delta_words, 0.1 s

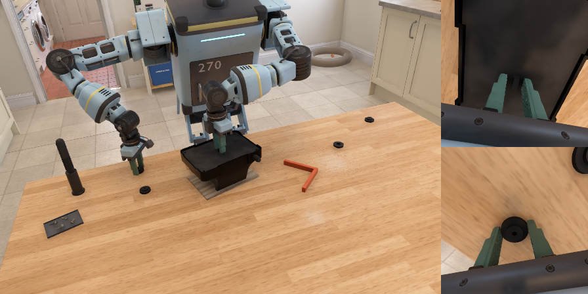R -382 773 1110, 0 100 0, -23 0 -97, 39. L -51 654 1041, 0 100 2, 52 1 -85, 24. Base. Camera 1550, -4 53 85, 100 7 0

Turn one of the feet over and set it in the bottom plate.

R right 1 up 26 tipaway 1 ccw 2 tipright 2 close 9 L right 1 up 20 near 1 tipnear 2 ccw 1 tipleft 2 open 38 B500500500
